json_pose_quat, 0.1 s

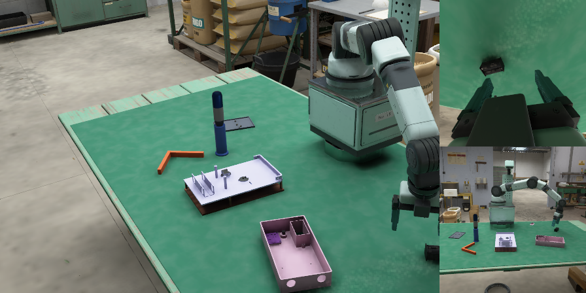R 243 505 89, -15 -14 -98, 70 -71 0, 92. Camera 1068 1182 854, -38 -80 -46, -88 46 -8
{"arm": {"position": [0.243, 0.505, 0.089], "rotation": [0.039, 0.920, 0.378, -0.095], "gripper": 0.092}}

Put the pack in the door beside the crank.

{"arm": {"position": [0.225, 0.530, 0.078], "rotation": [0.042, 0.905, 0.414, -0.094]}}
